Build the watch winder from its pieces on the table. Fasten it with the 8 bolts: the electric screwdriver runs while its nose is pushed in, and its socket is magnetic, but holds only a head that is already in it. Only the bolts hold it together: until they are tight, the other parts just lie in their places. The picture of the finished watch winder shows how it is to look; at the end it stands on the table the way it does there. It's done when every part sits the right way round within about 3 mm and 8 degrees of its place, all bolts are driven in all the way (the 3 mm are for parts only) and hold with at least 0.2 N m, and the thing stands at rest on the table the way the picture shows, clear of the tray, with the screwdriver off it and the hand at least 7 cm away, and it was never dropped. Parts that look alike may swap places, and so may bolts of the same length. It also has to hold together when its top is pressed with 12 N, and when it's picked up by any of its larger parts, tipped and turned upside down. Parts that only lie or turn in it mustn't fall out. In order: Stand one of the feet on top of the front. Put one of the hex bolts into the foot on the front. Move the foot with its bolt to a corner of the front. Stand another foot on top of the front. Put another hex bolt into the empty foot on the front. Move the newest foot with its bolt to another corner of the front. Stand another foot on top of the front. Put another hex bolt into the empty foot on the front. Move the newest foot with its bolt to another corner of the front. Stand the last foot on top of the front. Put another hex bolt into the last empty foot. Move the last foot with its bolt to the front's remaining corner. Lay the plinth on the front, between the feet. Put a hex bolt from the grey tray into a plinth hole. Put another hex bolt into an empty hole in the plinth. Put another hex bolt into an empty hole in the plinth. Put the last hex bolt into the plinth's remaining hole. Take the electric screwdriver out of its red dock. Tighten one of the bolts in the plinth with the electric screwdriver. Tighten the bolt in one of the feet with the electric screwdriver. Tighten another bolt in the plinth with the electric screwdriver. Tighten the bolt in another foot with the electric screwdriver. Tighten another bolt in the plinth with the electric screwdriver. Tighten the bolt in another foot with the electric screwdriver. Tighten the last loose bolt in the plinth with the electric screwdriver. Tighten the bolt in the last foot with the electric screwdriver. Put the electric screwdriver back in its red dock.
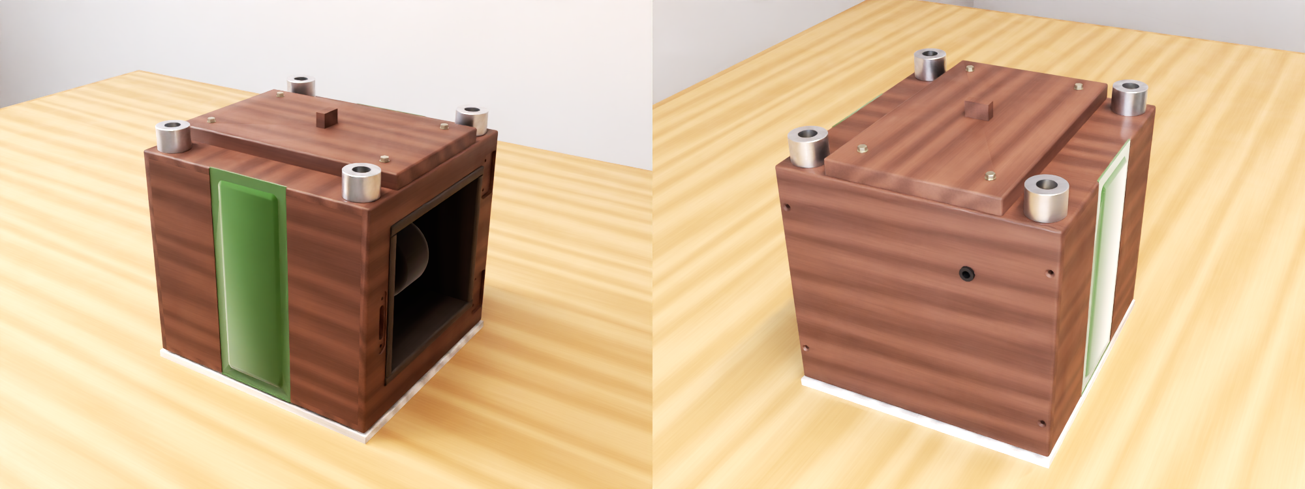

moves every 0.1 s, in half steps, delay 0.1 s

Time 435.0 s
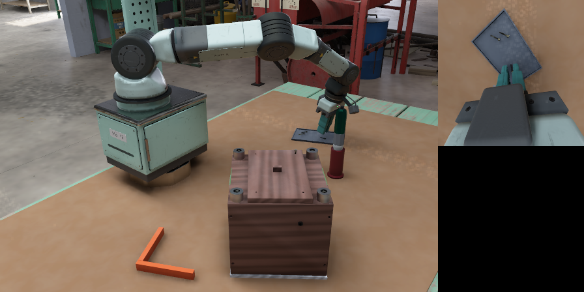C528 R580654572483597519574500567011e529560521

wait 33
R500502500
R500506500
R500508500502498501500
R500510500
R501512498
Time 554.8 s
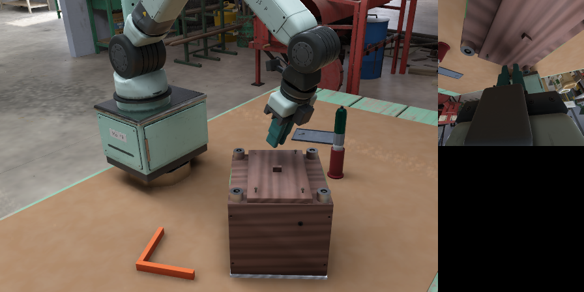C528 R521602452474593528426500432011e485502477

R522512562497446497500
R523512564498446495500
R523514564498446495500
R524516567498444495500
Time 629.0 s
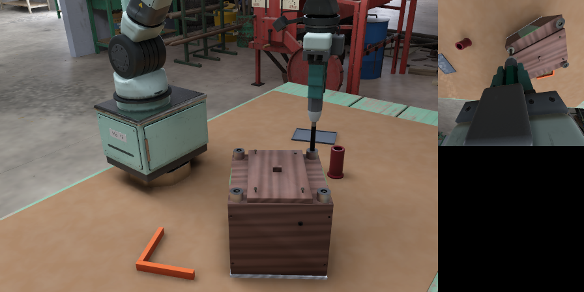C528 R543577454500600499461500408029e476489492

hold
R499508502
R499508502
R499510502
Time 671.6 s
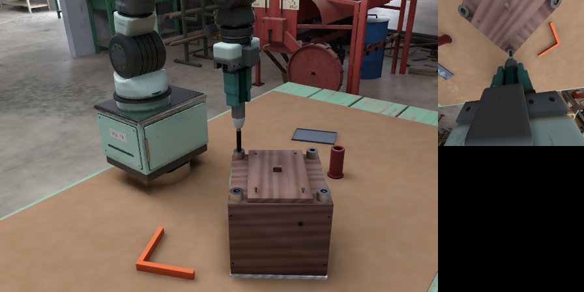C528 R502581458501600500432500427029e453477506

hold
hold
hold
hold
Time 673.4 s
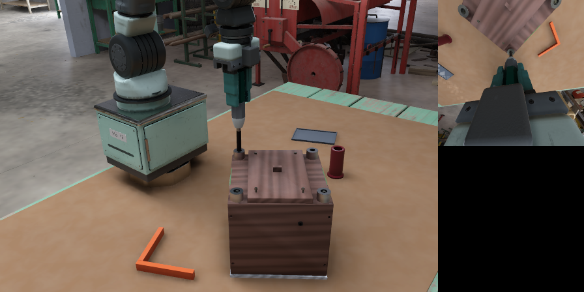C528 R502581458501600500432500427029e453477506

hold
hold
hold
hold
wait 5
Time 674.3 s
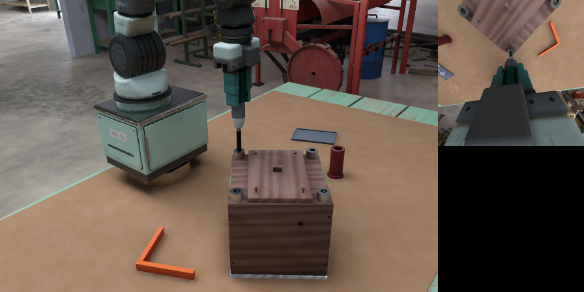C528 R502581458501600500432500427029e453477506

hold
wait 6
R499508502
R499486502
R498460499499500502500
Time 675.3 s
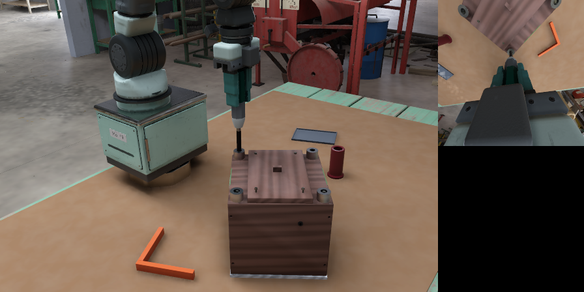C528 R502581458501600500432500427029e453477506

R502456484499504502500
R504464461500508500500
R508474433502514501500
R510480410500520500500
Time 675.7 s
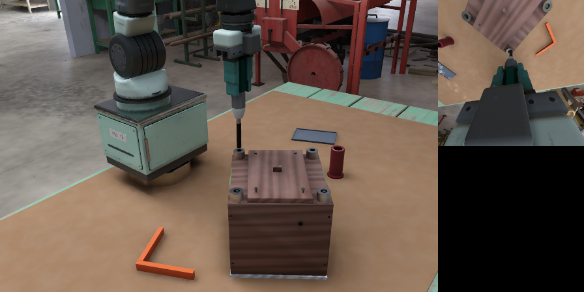C528 R502574454500600500430500429029e452477507

R511486395500524500500
R513492396500526500500
R515496401498524499500
R515500407498522499500
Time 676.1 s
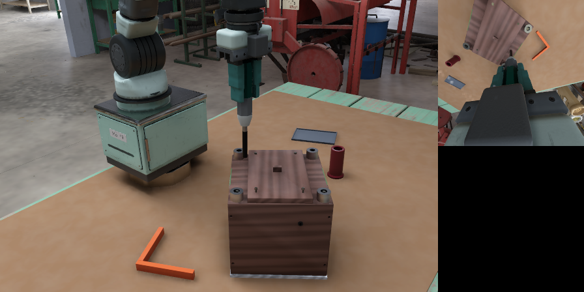C528 R504571434500600501419500441029e460482495

R513502424498518499500
R509504446500512500500
R505504463498508499500
R502506477500506500500
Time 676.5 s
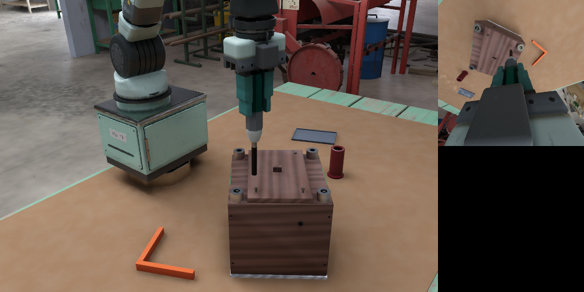C528 R507571418500600500412500452029e466488484

hold
R501500498500500500500
hold
hold
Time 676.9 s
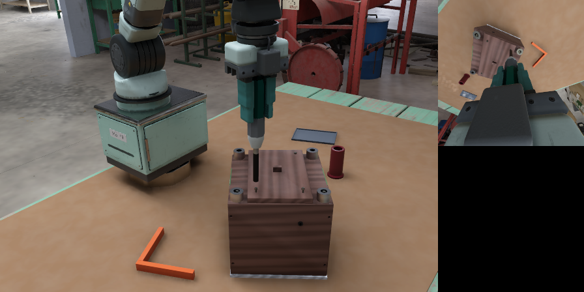C528 R507572415500600500411500455029e467490481

R500498500
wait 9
R499500502
R500502506
R499504508
R500504506
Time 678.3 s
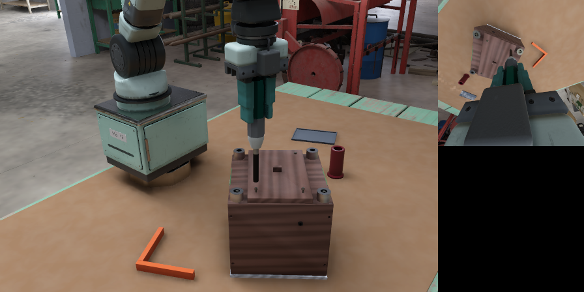C528 R507573415500600500411500455029e467490482

R499506502
R500506500
R500510500
R502510501
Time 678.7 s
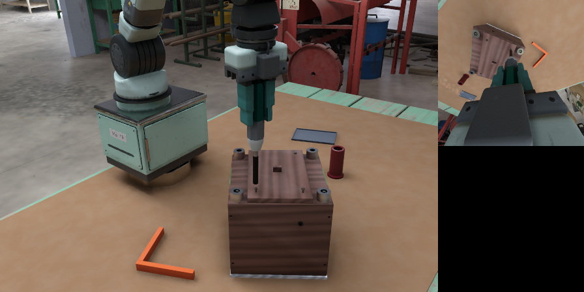C528 R507574416500600500411500455029e467489482

R499510502
R499510502
R500510500
R500508500
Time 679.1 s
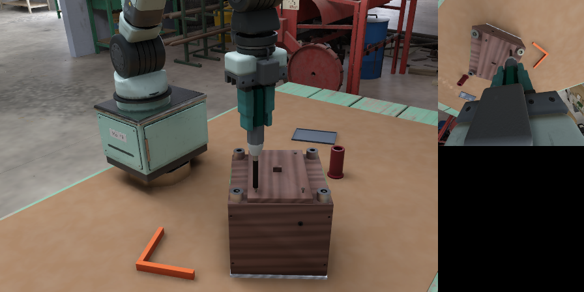C528 R507577416500600500411500455029e467490482

R500498500
hold
hold
hold
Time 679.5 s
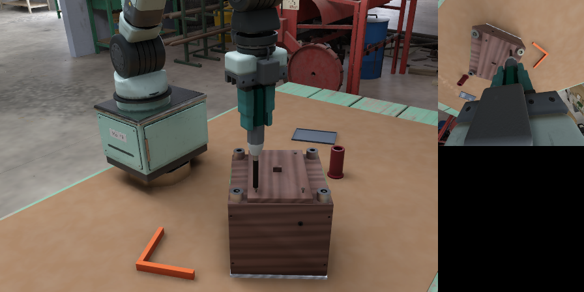C528 R507577416500600500411500455029e467490482

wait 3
R500502500
R500506500
R500508500
R500510500
hold
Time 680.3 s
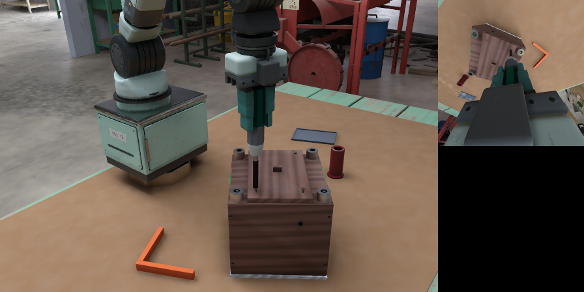C528 R507577416500600500411500455029e468490481

R500508500
hold
R497510501
R499510504
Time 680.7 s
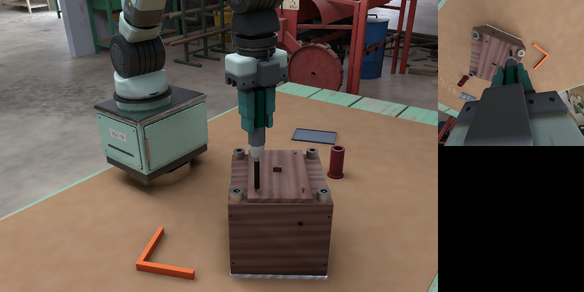C528 R507577416500600499411500455029e467490481

hold
R499508502
R499510502
hold
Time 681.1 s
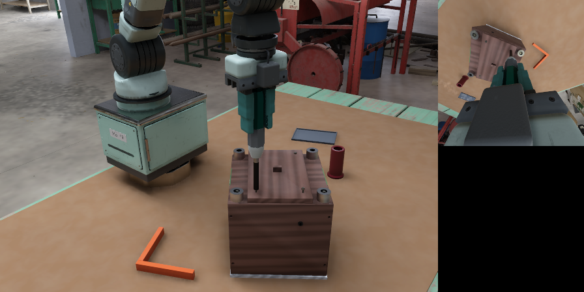C528 R507578416500600499411500455029e468490481

hold
R499510502
hold
hold
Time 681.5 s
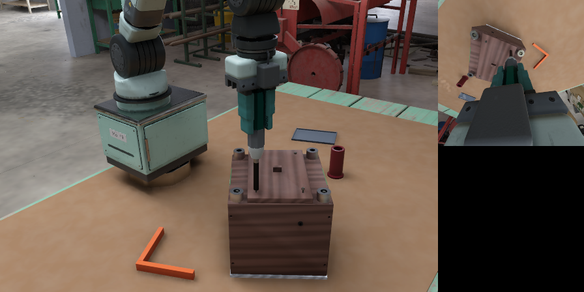C528 R507578416500600499411500455029e468490481

hold
hold
hold
hold
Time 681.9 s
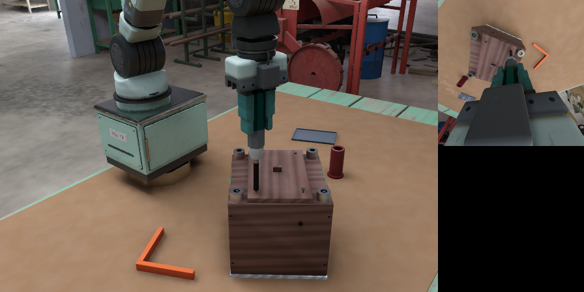C528 R507578416500600499411500455029e468490481

hold
R499510502
R499512502
R499512502
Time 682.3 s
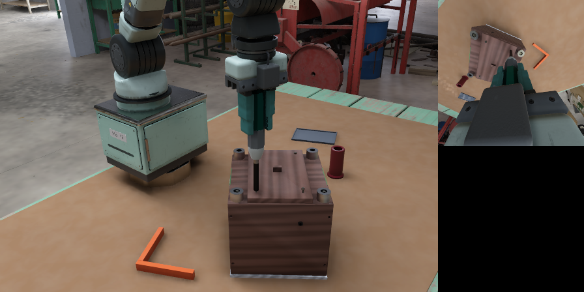C528 R507579416500600499411500455029e468490481

R499512502
hold
R499512502
R499514504
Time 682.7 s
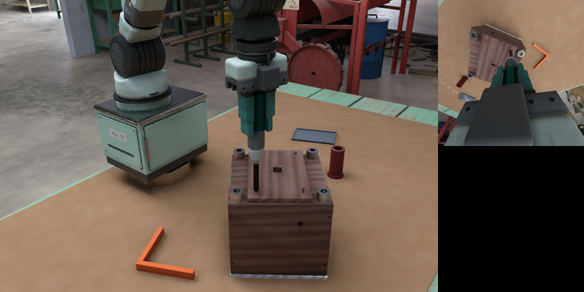C528 R507579416500600499411500455029e468490481

hold
hold
hold
hold
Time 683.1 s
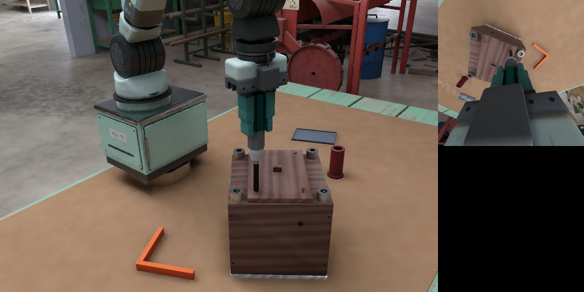C528 R507579416500600499411500455029e468490481

hold
R499514502
hold
hold
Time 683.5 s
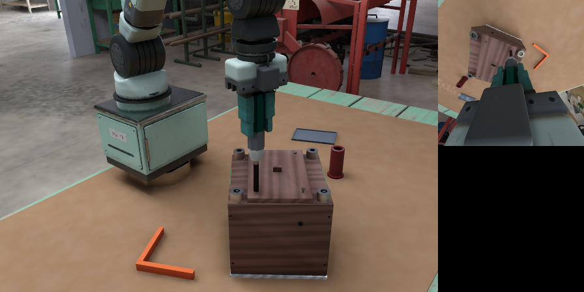C528 R507579416500600499411500455029e468490481

hold
hold
hold
R499514504
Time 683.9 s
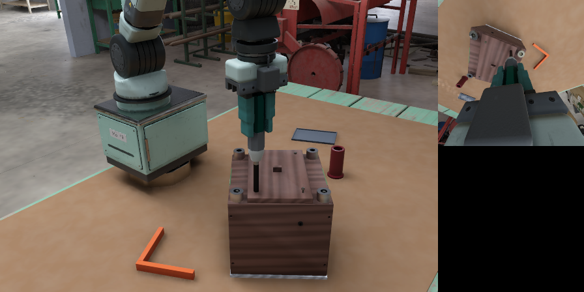C528 R507580416500600499411500454029e468490481

hold
hold
hold
hold
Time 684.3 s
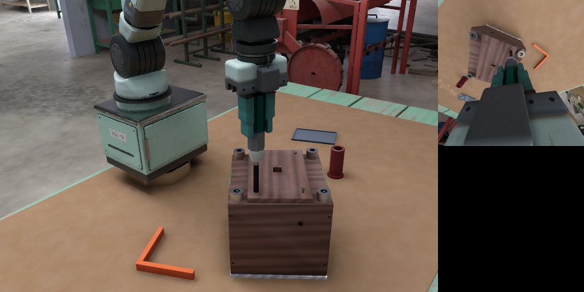C528 R507580416500600499411500455029e468490481

hold
hold
R499514504
hold
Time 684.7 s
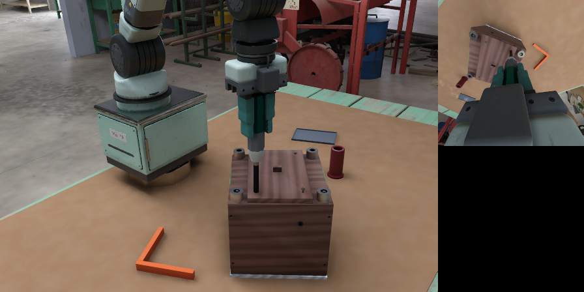C528 R507580416500600499411500455029e468490481

hold
hold
hold
hold
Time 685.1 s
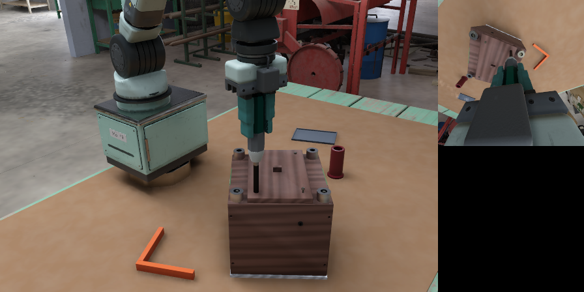C528 R507580416500600499411500454029e468490481

hold
hold
hold
hold
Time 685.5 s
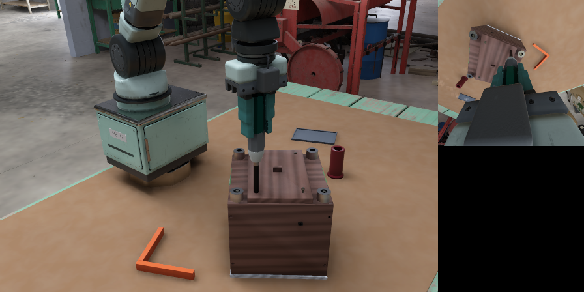C528 R507580416500600499411500455029e468490481

hold
hold
hold
hold
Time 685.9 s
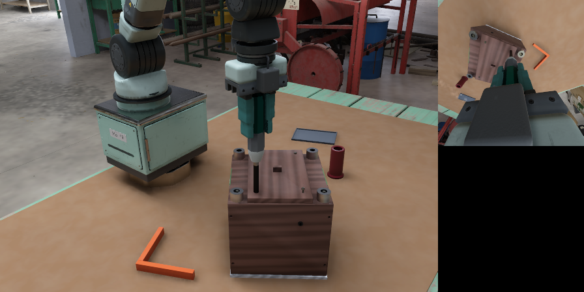C528 R507580416500600499411500455029e468490481

hold
hold
hold
hold
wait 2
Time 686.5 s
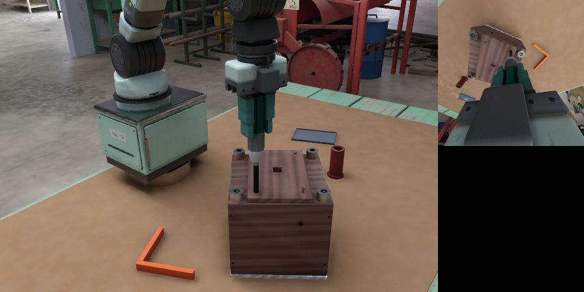C528 R507580416500600499411500455029e468490481

hold
hold
hold
hold
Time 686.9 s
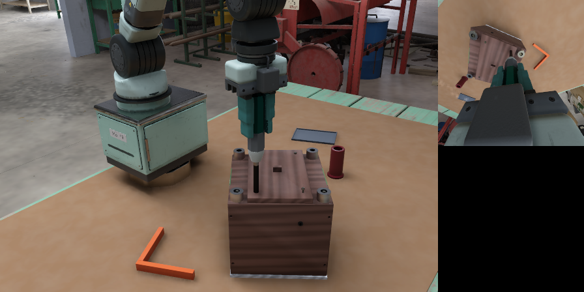C528 R507580416500600499411500455029e468490481

hold
hold
hold
hold
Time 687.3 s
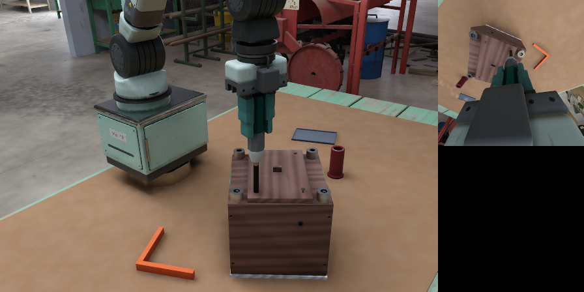C528 R507580416500600499411500455029e468490481

hold
hold
hold
hold
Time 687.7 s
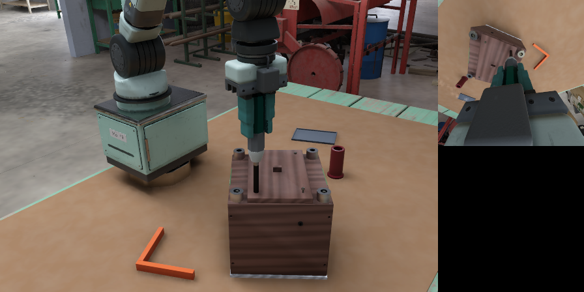C528 R507580416500600499411500455029e468490481

hold
hold
hold
hold
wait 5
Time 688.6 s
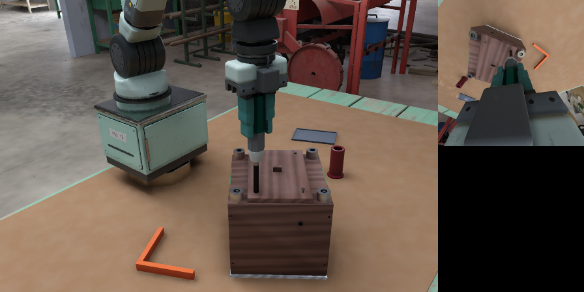C528 R507580416500600499411500455029e468490481

hold
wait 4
R499504502
R499486502
R496470500
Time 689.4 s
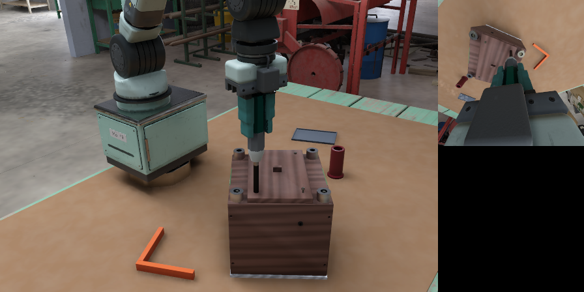C528 R507580416500600499411500455029e468490481

R487462495
R475466486
R466482481
R465498480
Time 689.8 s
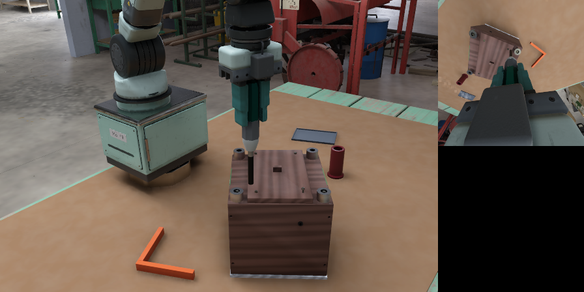C528 R504573414500600500411500455029e466489482

R477508487
R489510494
hold
R498500499
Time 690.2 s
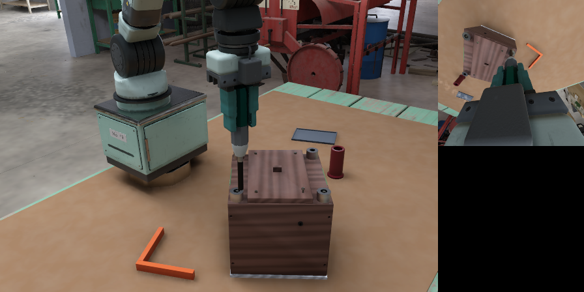C528 R500575412500600500411500455029e464489480

hold
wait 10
R499500502
R498500506
R497500507
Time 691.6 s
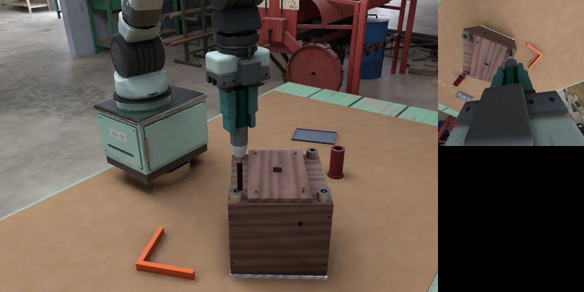C528 R499575412500600500411500455029e464489480

R497500507
R495502509
R495502509
R495500509
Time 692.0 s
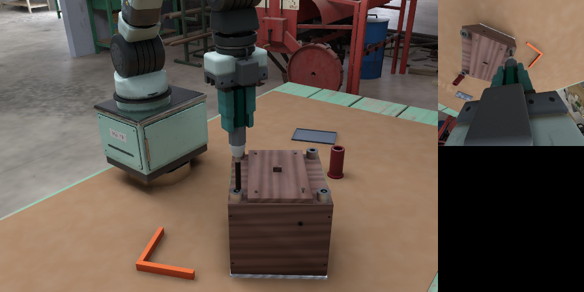C528 R499576414500600500411500455029e464488482

R497500507
R498502506
R499506502
R500506500
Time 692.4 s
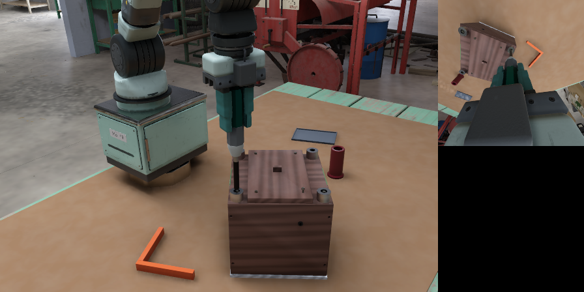C528 R498577415500600500411500455029e463488483

R500508500
R500508500
R500510500
R500498500500500500500
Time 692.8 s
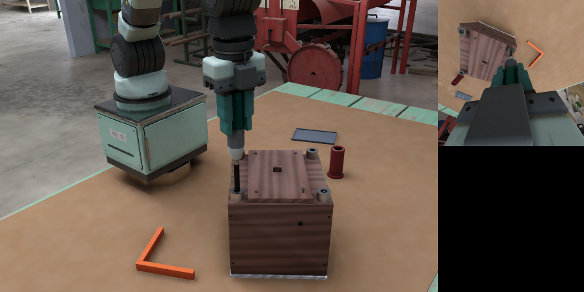C528 R498578415500600500411500454029e463488482

hold
hold
hold
hold
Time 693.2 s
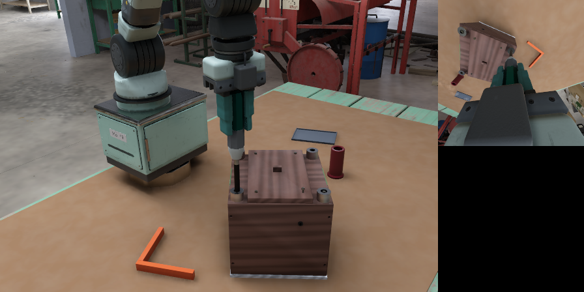C528 R498578415500600500411500454029e463488482

hold
hold
R498498499
R498500499
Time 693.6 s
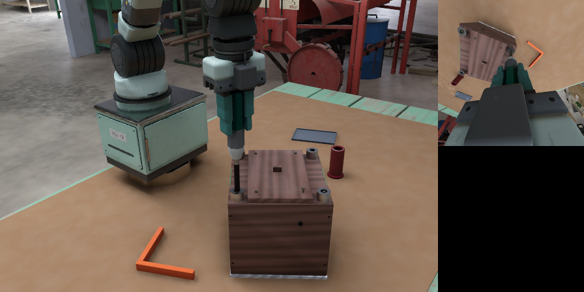C528 R498578415500600500411500454029e463488482

R497502501
hold
R500504500
R500504500499500502500
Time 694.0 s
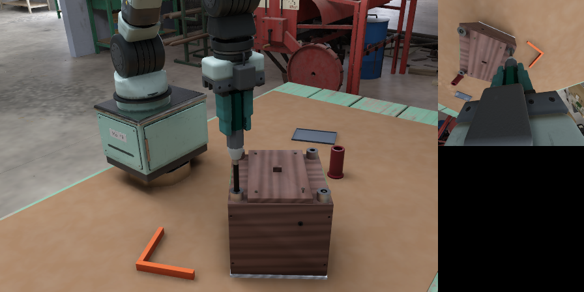C528 R498578415500600500411500454029e463488482

hold
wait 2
R498502499
hold
R497502497
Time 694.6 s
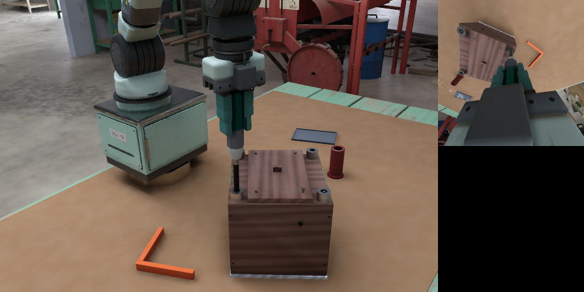C528 R498578415500600500411500454029e463488482

hold
hold
R498502499
R498500499
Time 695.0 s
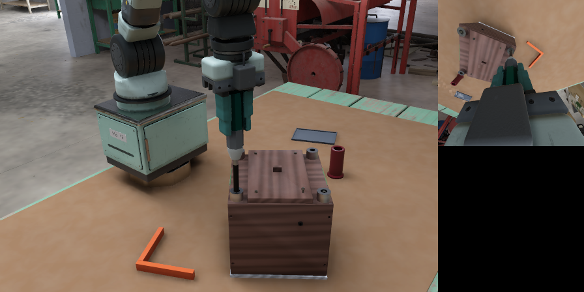C528 R498578415500600500411500454029e463488482

hold
hold
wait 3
R502500501
R504502501
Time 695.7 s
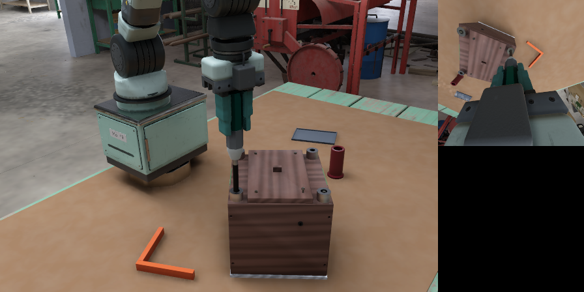C528 R498578415500600500411500454029e463488482

R506500502
hold
hold
R500502500
